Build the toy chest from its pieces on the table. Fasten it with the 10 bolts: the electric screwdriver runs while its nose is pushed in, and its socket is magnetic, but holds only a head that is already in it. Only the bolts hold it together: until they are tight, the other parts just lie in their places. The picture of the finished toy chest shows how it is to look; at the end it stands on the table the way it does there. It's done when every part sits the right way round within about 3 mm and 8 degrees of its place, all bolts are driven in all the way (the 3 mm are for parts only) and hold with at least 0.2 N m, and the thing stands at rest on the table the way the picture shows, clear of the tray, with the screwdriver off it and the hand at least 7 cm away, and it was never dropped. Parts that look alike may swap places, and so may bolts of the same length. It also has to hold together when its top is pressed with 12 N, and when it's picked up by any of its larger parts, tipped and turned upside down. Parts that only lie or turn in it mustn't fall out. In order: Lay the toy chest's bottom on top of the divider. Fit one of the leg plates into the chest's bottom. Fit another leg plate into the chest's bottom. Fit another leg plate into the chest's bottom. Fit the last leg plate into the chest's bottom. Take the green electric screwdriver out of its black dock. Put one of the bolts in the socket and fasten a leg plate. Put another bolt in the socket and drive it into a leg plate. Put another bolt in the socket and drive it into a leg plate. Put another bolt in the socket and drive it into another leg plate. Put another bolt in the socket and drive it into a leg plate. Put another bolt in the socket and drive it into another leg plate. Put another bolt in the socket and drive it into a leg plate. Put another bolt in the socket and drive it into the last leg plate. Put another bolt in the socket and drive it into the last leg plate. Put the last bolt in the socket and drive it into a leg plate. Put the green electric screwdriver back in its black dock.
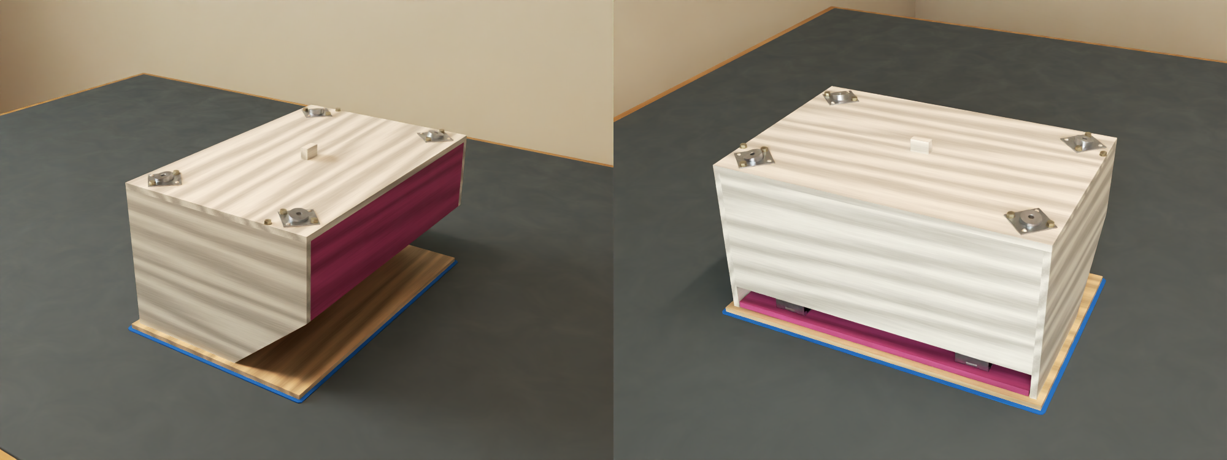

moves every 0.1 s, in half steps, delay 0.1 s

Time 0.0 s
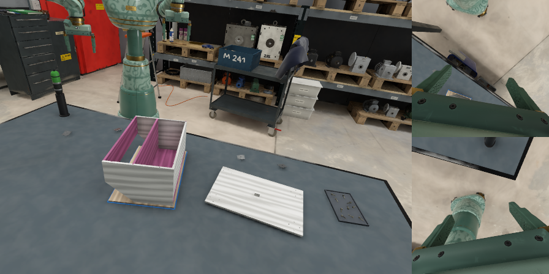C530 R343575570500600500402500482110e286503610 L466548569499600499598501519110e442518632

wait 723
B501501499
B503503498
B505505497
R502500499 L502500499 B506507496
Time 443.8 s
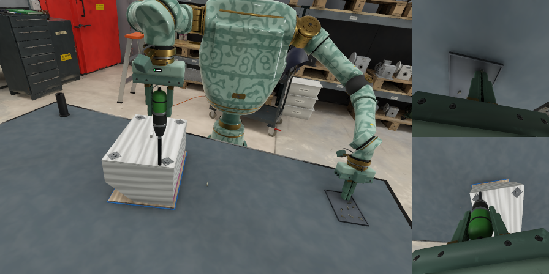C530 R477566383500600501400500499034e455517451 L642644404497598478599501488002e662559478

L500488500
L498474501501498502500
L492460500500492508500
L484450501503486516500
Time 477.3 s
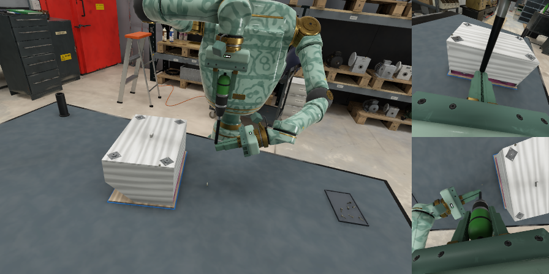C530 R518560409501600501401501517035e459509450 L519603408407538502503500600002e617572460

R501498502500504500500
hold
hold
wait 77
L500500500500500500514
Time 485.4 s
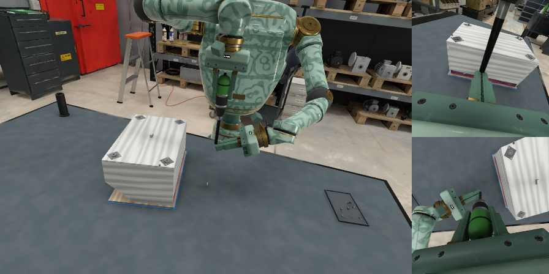C530 R518560409501600501402501518035e459508450 L519603408407538502503500600002e617572460

L500500500500500500507
hold
hold
R501494502 L502498501
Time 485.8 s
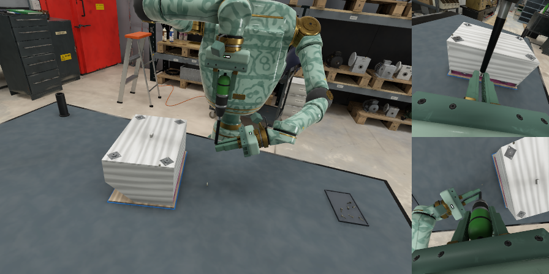C530 R518560409501600501402501518035e459508450 L519603407407538502503500600008e617572460

R501486502 L511498503
R498476499 L523498501498502499500
R490466495 L540502500488502495500
R476460489 L551504497481504491500
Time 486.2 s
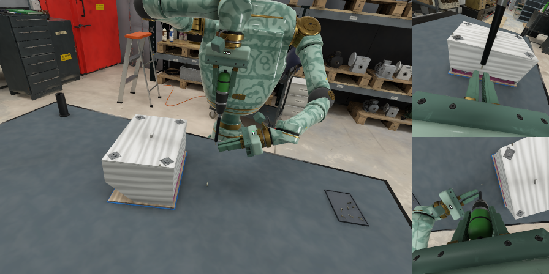C530 R517556409501600501402501518035e459506451 L523603407408539502504504600008e621572461

R451464477 L558504493474508489500
R429472467 L560504490467510487500
R414482459 L562506489466510485500
R411490456 L564508489466512483500
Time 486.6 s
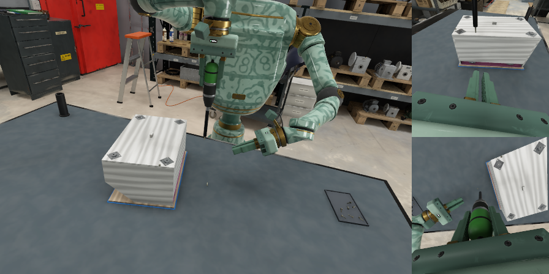C530 R501550401501600501402501518035e454504453 L538604405413549497512528595008e630570463

R411500456 L564508489466512483500
R412508458499500502500 L562508489468512483500
R417520461 L564510491469514482500
R429526465 L566510490469516482500
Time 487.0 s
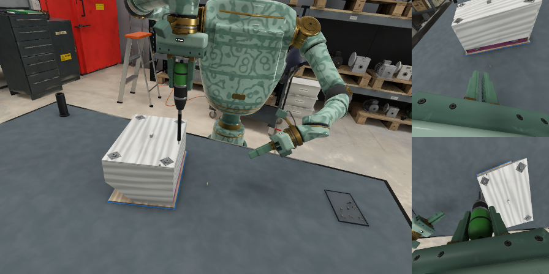C530 R485553393501600501402500518035e450508454 L550606403418557493524545586008e638568464

R451532477 L564510489469516482500
R473532487 L564510489469516482500
R491526497 L564510489469516482500
R500514500 L564510489471518480500
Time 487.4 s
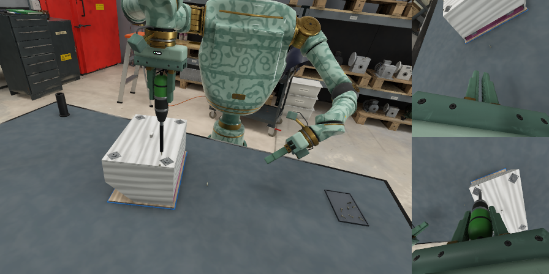C530 R477560389500600501402500518035e449512454 L565608400426566487543560567008e645565467

R502508501 L564512489473518479500
L565514486473518479500
R501500502 L564516489473520479500
L564516489475520478500
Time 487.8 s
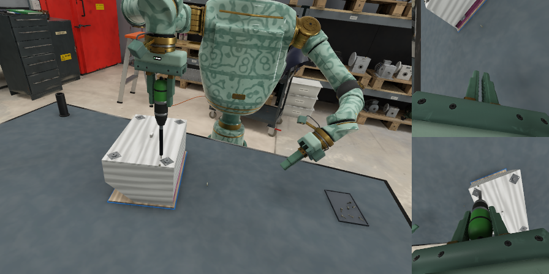C530 R478561389500600501402500518035e449513454 L577611397434573483558564550008e650563469

R501498502 L564514489475520478500
L563514487477522478500
L564516489477522478500
R501498502 L563516487477522478500
